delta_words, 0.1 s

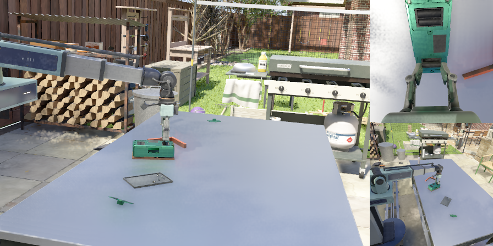R -55 464 1755, 0 100 0, -11 0 99, 43. Base. Camera 555, 1 23 97, 100 -5 0

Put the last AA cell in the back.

R right 1 down 10 away 1 tipaway 0 close 5
